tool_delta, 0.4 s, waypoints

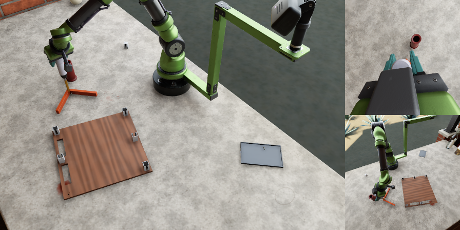R -460 798 1026, -38 82 43, 76 1 65, 39. Camera 970, 0 74 68, 100 0 0

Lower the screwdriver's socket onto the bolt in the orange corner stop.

R500497500512500483490
